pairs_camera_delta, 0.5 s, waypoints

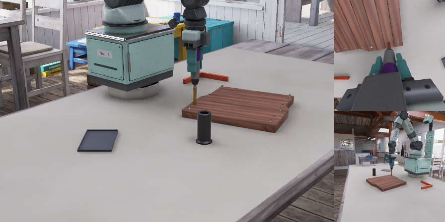R 90 -143 1617, 1 94 35, -46 31 -83, 35. Camera 583, -1 -94 -34

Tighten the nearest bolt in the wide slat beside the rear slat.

position x=+0 y=+3 z=+1 rotation rx=-0.1 ry=-0.5 rz=-0.3 grip=-9
